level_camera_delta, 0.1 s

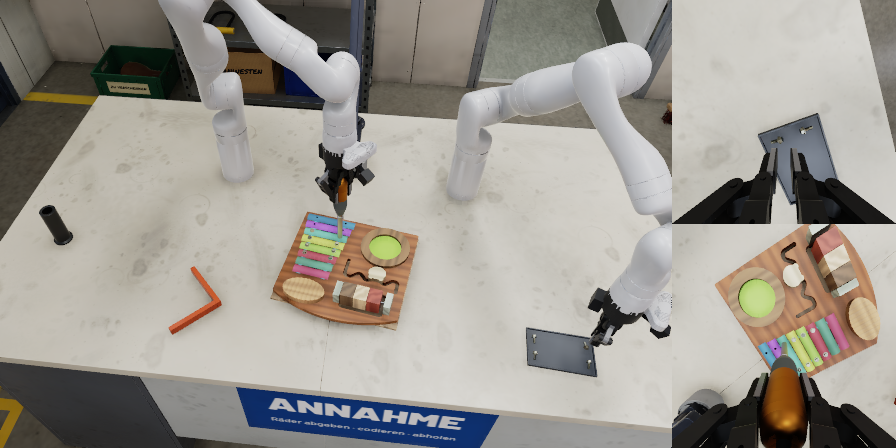R 11 902 894, 2 100 -1, -72 1 -69, 34. L 568 1027 580, -4 100 -1, -52 -2 -85, 14. Camera 1103, 0 75 66, 100 0 0

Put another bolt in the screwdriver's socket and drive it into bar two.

R499503500500500500466 L500500498497519500500
